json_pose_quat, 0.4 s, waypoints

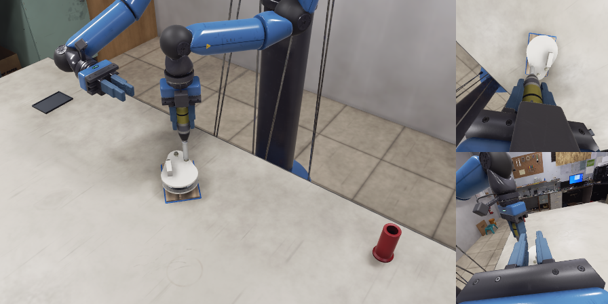R 526 -93 247, 0 99 -11, 100 0 0, 19. L 467 44 179, -1 0 -100, 71 -71 0, 33. Base. Camera 1096 659 818, -61 -46 -65, -60 80 0
{"right": {"position": [0.526, -0.093, 0.247], "rotation": [0.471, -0.527, -0.527, -0.472], "gripper": 0.019}, "left": {"position": [0.467, 0.044, 0.179], "rotation": [0.001, 0.924, 0.383, -0.003], "gripper": 0.033}, "base": [0.000, 0.000, 0.000]}

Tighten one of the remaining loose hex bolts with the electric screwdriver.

{"right": {"position": [0.527, -0.094, 0.247], "rotation": [0.472, -0.527, -0.527, -0.471]}, "left": {"position": [0.467, 0.044, 0.174], "rotation": [0.002, 0.924, 0.383, -0.001], "gripper": 0.000}}
